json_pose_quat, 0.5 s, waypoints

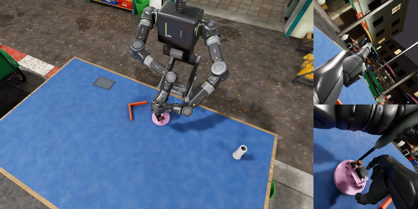R 549 121 68, 13 -8 -99, 99 -10 14, 47, tips 15 4 123, 15 89 124, 6 43 74, -10 40 66, -21 39 59. L 618 87 233, -18 -96 21, -98 15 -14, 0, tips 68 -94 79, 22 -42 83, 6 -33 72, -11 -30 68, -28 -42 72. Base. Camera 1176 413 1065, -52 -27 -81, -45 89 -1
{"right": {"position": [0.549, 0.121, 0.068], "rotation": [0.075, 0.740, 0.668, 0.022], "gripper": 0.047, "thumb": [0.015, 0.004, 0.123], "index": [0.015, 0.089, 0.124], "middle": [0.006, 0.043, 0.074], "ring": [-0.010, 0.040, 0.066], "little": [-0.021, 0.039, 0.059]}, "left": {"position": [0.618, 0.087, 0.233], "rotation": [0.563, 0.365, -0.510, 0.539], "gripper": 0.000, "thumb": [0.068, -0.094, 0.079], "index": [0.022, -0.042, 0.083], "middle": [0.006, -0.033, 0.072], "ring": [-0.011, -0.030, 0.068], "little": [-0.028, -0.042, 0.072]}, "base": [0.000, 0.000, 0.000]}

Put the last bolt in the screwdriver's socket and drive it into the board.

{"right": {"position": [0.551, 0.122, 0.067], "rotation": [0.074, 0.740, 0.668, 0.021], "thumb": [0.015, 0.005, 0.123]}, "left": {"position": [0.619, 0.089, 0.216], "rotation": [0.570, 0.363, -0.502, 0.540], "thumb": [0.064, -0.096, 0.080], "index": [0.022, -0.042, 0.078], "middle": [0.005, -0.035, 0.066], "ring": [-0.011, -0.032, 0.063], "little": [-0.028, -0.041, 0.070]}}
